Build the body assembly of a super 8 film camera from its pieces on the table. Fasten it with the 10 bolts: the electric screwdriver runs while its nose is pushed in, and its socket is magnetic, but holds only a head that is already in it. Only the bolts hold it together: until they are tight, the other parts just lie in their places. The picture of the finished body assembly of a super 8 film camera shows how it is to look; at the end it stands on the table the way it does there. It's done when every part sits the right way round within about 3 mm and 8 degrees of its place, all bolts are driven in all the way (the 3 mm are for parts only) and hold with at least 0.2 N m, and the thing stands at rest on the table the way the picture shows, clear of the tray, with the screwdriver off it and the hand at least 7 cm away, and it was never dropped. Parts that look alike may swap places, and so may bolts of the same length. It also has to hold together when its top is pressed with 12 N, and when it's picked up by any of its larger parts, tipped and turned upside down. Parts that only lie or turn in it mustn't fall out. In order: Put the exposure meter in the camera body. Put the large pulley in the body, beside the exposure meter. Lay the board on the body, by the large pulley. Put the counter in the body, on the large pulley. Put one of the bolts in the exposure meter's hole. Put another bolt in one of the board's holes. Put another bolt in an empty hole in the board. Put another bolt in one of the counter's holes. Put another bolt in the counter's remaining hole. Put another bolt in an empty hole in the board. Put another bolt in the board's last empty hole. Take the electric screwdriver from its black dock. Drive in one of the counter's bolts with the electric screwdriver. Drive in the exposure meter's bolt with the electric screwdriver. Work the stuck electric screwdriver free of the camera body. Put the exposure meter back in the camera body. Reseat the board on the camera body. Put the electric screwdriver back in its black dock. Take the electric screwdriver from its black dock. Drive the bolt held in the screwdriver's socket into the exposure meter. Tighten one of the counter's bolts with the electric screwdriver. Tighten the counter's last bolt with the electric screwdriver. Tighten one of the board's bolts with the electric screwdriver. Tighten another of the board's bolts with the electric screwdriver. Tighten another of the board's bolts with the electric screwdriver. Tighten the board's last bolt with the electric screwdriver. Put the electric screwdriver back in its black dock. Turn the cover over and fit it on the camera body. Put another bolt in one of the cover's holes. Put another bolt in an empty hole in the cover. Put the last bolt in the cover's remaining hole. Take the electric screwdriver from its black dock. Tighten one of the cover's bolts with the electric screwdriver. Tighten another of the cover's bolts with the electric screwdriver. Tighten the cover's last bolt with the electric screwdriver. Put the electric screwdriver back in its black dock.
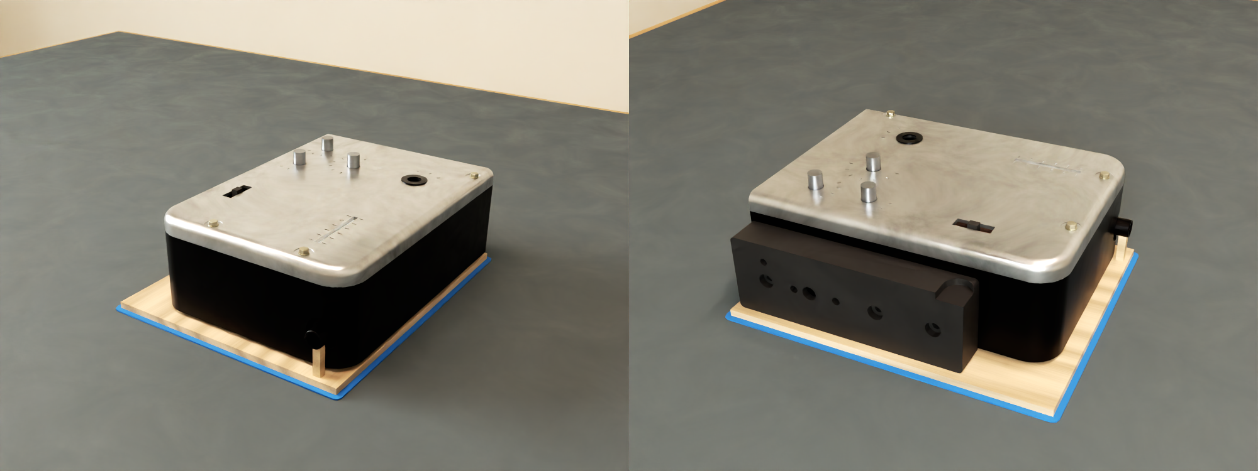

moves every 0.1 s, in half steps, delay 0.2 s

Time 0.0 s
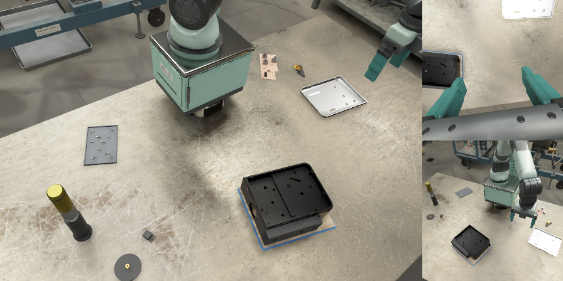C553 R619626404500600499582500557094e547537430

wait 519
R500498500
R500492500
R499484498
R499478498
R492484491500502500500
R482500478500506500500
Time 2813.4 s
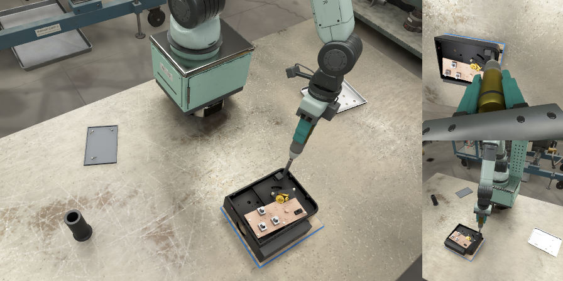C553 R569653370495599486564514576033e533534416

hold
hold
hold
hold
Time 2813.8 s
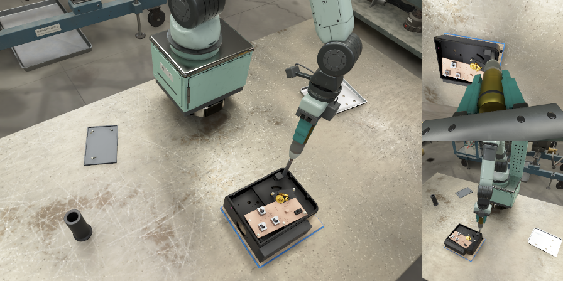C553 R569653369496599486564513575033e533534416

hold
hold
R500506504
hold
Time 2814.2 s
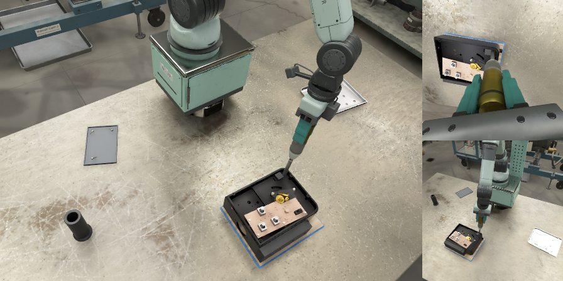C553 R569653369496599487564513576033e533534416

R500504507
R500502512497502502500
R497502511496502498500
R495504508498500497500
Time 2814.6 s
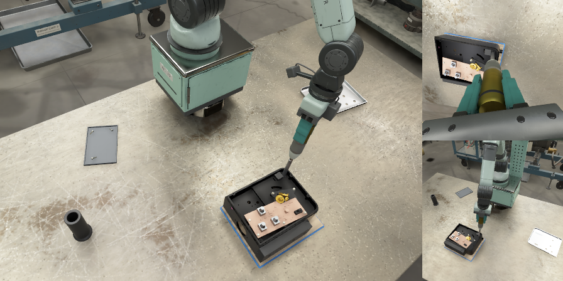C553 R569653370495599486564514576034e533534416

R495502503500500496500
R491500501503500493500
R490500499505500492500
R489504497505500492500
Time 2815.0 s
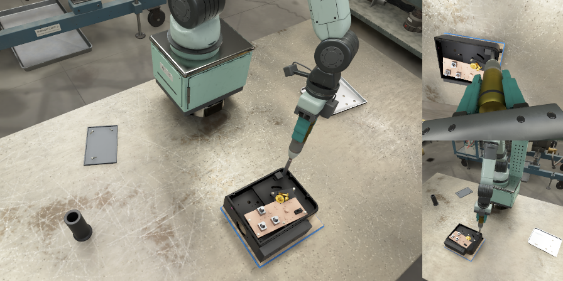C553 R568652370497599485564514575033e532533418

R490500499505498492500
hold
hold
R499502506499500498500
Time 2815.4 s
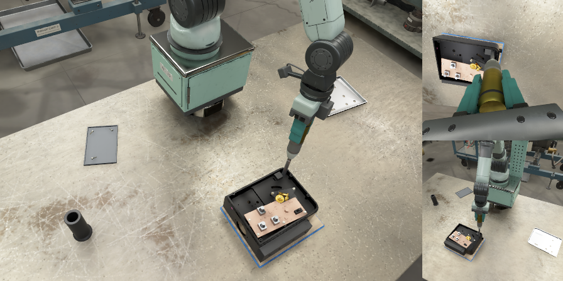C553 R566652369502599487565509576033e528533416

R501502509496500500500
R502500511496500500500
R500502507
hold
